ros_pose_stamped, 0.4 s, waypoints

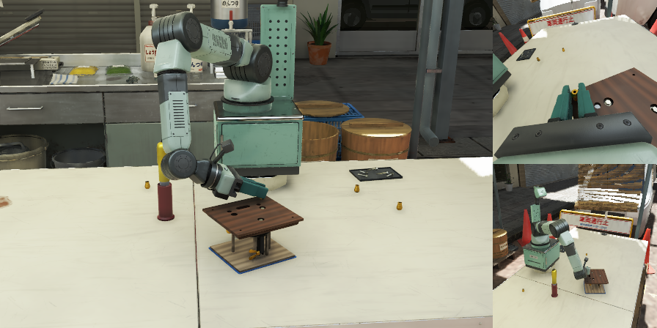R 401 -34 128, -16 91 -39, 98 17 0, 16. Camera 1838 -210 707, -94 9 -33, 9 100 1
pose: {position: {x: 0.4007, y: -0.0343, z: 0.1275}, orientation: {x: -0.535, y: -0.639, z: -0.357, w: 0.423}}
gripper: {position: 0.0159}

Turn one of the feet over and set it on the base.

pose: {position: {x: 0.4006, y: -0.0341, z: 0.1274}, orientation: {x: -0.535, y: -0.639, z: -0.356, w: 0.423}}
gripper: {position: 0.0299}
